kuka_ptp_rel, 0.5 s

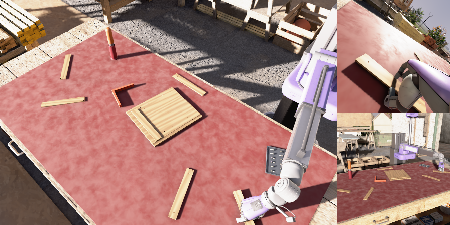R joints -12 89 262 -27 -66 53, 869 116 1, -3 2 -100, 83 -56 -3, 9, tips 18 27 104, 17 69 105, 7 32 70, -8 28 64, -17 31 57. Torso joints 480. Base. Camera 1327 104 1092, -47 -43 -77, -67 74 0

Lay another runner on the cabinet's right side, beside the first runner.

PTP_REL {A1 0.26, A2 1.72, A3 -2.0, A4 0.43, A5 -1.40, A6 -1.10}
GRIP(0.0)
